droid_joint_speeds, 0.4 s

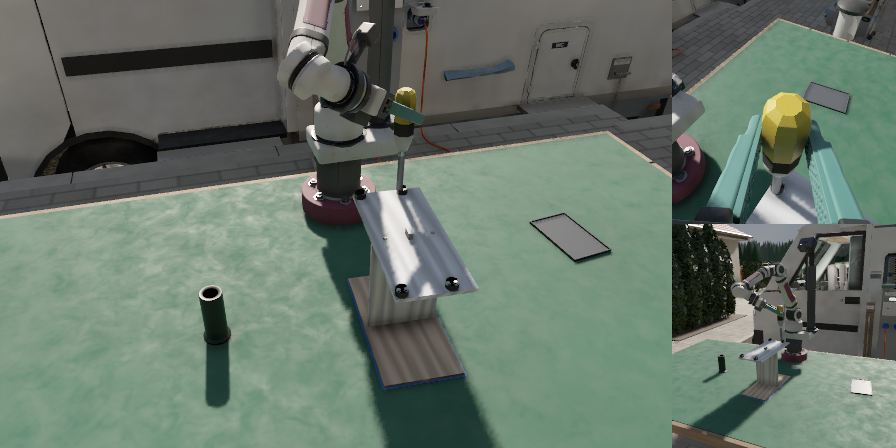R joints 22 20 94 -21 147 -17, 277 37 349, -37 78 -50, 91 43 -2, 33. Camera 1079 -308 745, -78 22 -58, 27 96 0

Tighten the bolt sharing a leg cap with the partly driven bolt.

[0.00, 0.01, 0.01, 0.02, -0.03, 0.01, 1.00]
